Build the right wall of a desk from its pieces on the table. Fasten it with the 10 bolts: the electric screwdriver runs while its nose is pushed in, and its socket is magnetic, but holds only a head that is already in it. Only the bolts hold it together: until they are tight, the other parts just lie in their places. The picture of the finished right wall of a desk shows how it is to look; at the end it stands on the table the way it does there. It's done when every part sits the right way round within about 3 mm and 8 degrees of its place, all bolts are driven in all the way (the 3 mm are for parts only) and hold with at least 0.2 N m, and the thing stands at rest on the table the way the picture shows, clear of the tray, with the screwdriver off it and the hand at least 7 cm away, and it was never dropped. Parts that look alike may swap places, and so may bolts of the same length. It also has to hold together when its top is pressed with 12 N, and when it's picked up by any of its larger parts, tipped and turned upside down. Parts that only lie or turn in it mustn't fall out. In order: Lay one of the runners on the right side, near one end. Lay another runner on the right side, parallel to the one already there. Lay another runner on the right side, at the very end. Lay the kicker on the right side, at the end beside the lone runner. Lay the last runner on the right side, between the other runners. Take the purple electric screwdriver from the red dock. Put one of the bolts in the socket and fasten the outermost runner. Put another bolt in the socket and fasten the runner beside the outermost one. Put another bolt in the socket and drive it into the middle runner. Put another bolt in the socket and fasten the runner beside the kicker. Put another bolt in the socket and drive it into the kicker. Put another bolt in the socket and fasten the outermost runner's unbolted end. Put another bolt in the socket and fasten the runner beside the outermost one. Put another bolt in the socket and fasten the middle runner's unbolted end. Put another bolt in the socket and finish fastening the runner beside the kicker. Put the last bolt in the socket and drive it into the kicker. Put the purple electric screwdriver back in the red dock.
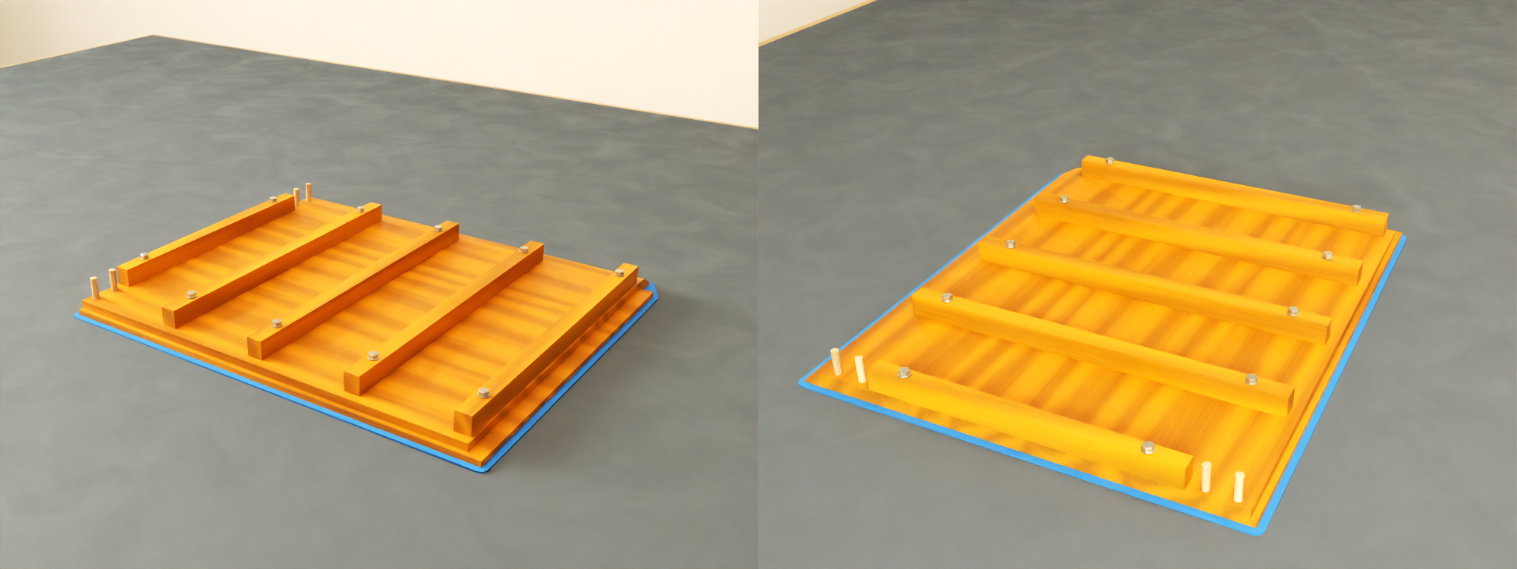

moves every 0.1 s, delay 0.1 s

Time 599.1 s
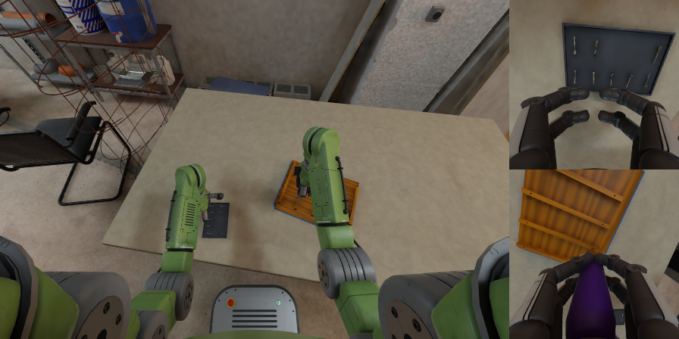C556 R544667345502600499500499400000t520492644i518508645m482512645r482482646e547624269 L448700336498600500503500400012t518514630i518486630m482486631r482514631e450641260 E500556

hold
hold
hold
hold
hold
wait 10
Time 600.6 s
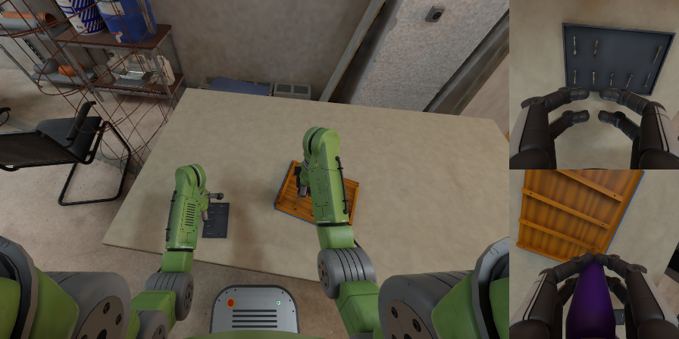C556 R544667345502600499500499400000t520492644i518508645m482512645r482482646e547624269 L448700336498600500503500400012t518514630i518486630m482486631r482514631e450641260 E500556

hold
hold
hold
hold
hold
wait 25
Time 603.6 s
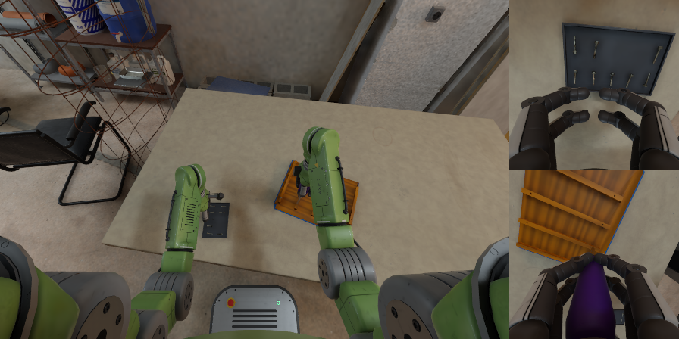C556 R544667345502600499500499400000t520492644i518508645m482512645r482482646e547624269 L448700336498600500503500400012t518514630i518486630m482486631r482514631e450641260 E500556

hold
hold
hold
hold
hold
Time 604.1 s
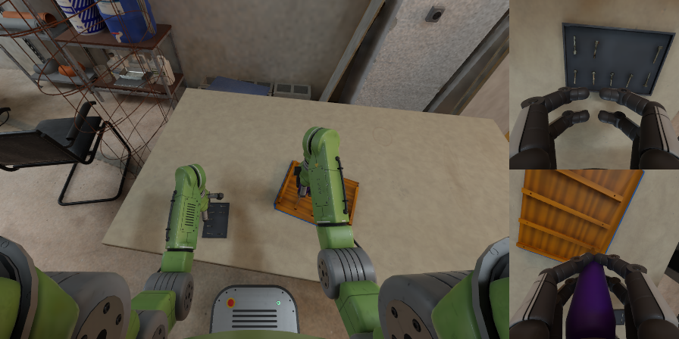C556 R544667345502600499500499400000t520492644i518508645m482512645r482482646e547624269 L448700336498600500503500400012t518514630i518486630m482486631r482514631e450641260 E500556

hold
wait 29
R500497499
R500496499
R500496500
hold
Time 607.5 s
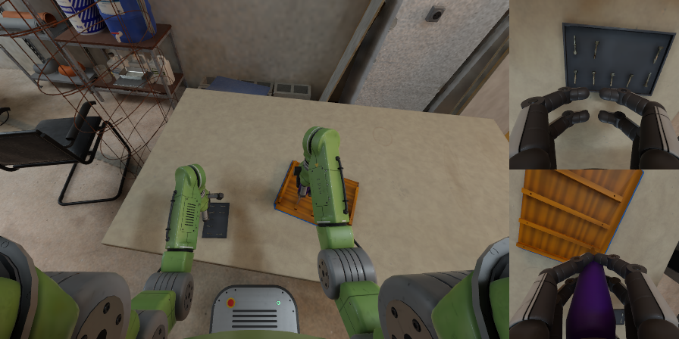C556 R544667345502600499500499400000t520492644i518508645m482512645r482482646e547624269 L448700336498600500503500400012t518514630i518486630m482486631r482514631e450641260 E500556

R500498499
R500499499
R500500499
hold
R500500499
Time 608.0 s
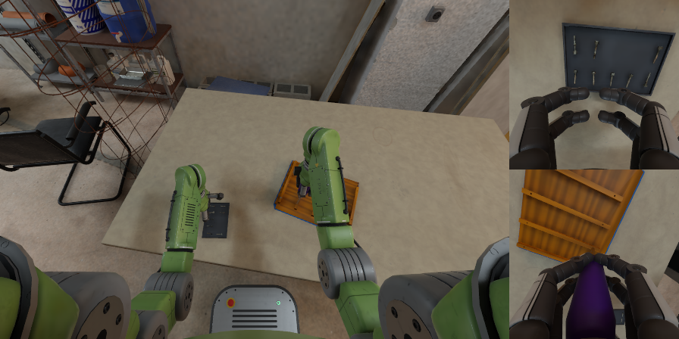C556 R544667345502600499500499400000t520492644i518508645m482512645r482482646e547624269 L448700336498600500503500400012t518514630i518486630m482486631r482514631e450641260 E500556

hold
R500501499
hold
R500500499
hold
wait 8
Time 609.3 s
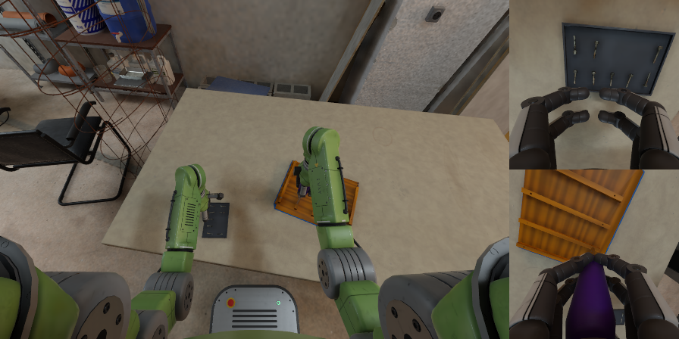C556 R544667345502600499500499400000t520492644i518508645m482512645r482482646e547624269 L448700336498600500503500400012t518514630i518486630m482486631r482514631e450641260 E500556

hold
hold
hold
hold
hold
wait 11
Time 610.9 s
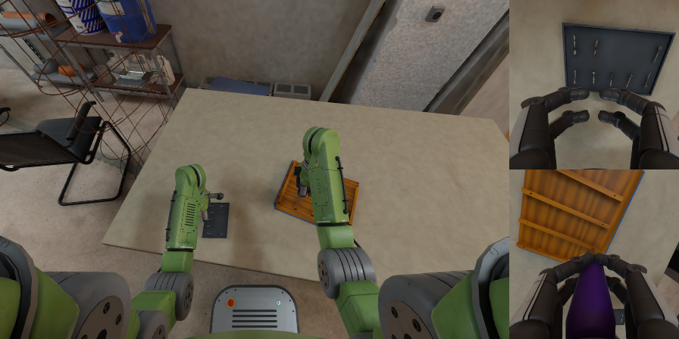C556 R544667345502600499500499400000t520492644i518508645m482512645r482482646e547624269 L448700336498600500503500400012t518514630i518486630m482486631r482514631e450641260 E500556

hold
hold
hold
hold
hold
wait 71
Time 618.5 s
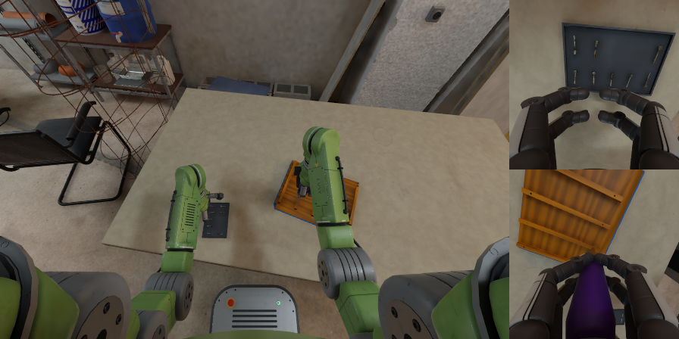C556 R544667345502600499500499400000t520492644i518508645m482512645r482482646e547624269 L448700336498600500503500400012t518514630i518486630m482486631r482514631e450641260 E500556

hold
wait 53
R500498499
R500496499
hold
hold
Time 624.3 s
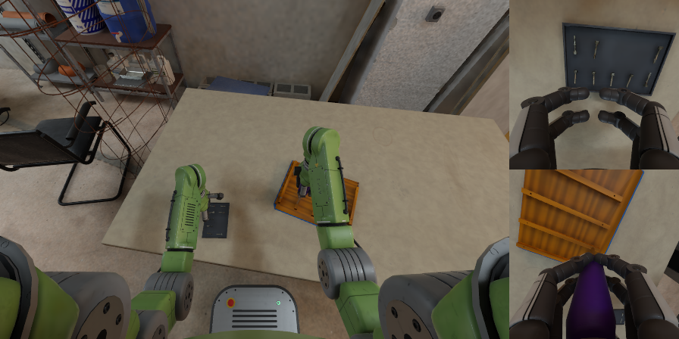C556 R544667345502600499500499400000t520492644i518508645m482512645r482482646e547624269 L448700336498600500503500400012t518514630i518486630m482486631r482514631e450641260 E500556

hold
R500498499
R500499499
R500500500
R500500500
R500500499
hold
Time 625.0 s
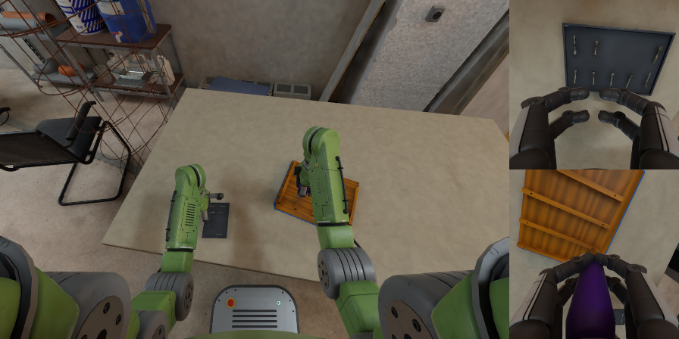C556 R544667345502600499500499400000t520492644i518508645m482512645r482482646e547624269 L448700336498600500503500400012t518514630i518486630m482486631r482514631e450641260 E500556

hold
R500500499
hold
hold
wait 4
Re500506502
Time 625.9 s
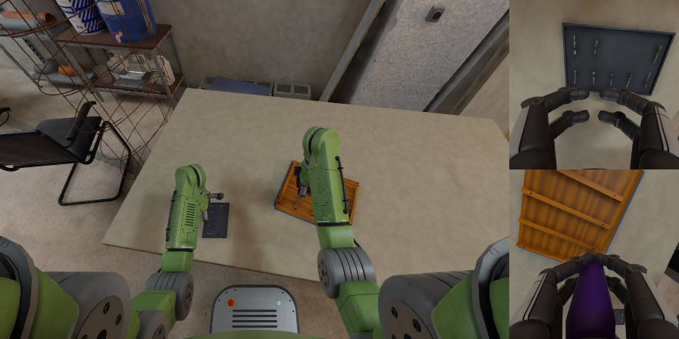C556 R544667345502600499500499400000t520492644i518508645m482512645r482482646e547624269 L448700336498600500503500400012t518514630i518486630m482486631r482514631e450641260 E500556

Le500500500
hold
R500500499
hold
hold
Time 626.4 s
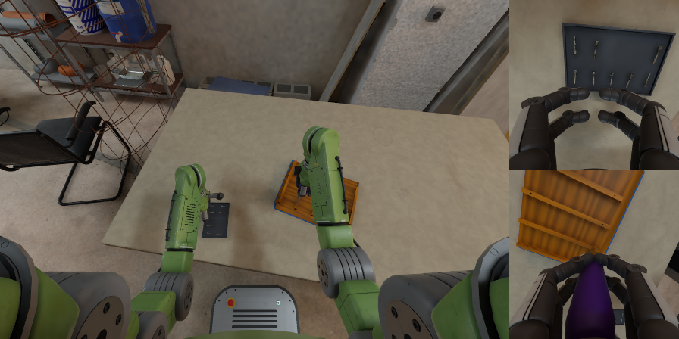C556 R544667345502600499500499400000t520492644i518508645m482512645r482482646e547625270 L448700336498600500503500400012t518514630i518486630m482486631r482514631e450641260 E500556

hold
hold
hold
hold
hold
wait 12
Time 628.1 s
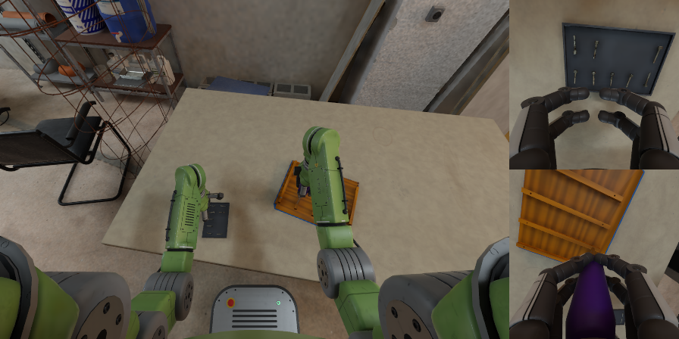C556 R544667345502600499500499400000t520492644i518508645m482512645r482482646e547625269 L448700336498600500503500400012t518514630i518486630m482486631r482514631e450641260 E500556

hold
hold
hold
hold
hold
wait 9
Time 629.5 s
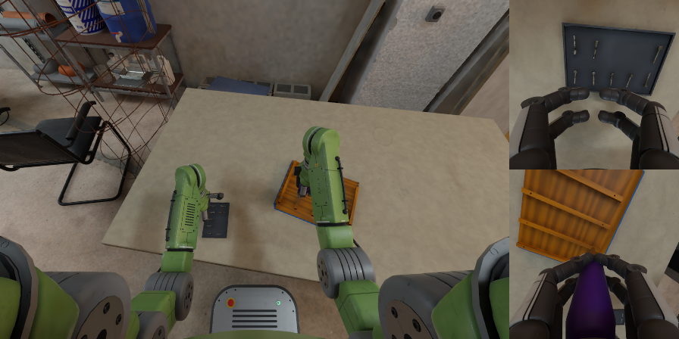C556 R544667345502600499500499400000t520492644i518508645m482512645r482482646e547625269 L448700336498600500503500400012t518514630i518486630m482486631r482514631e450641260 E500556

hold
hold
hold
hold
hold
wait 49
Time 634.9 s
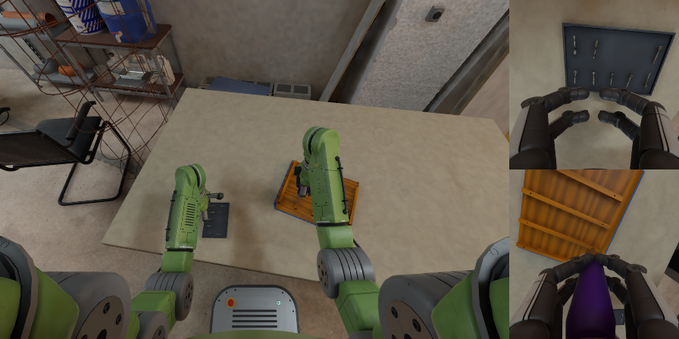C556 R544667345502600499500499400000t520492644i518508645m482512645r482482646e547625269 L448700336498600500503500400012t518514630i518486630m482486631r482514631e450641260 E500556

hold
hold
hold
hold
hold
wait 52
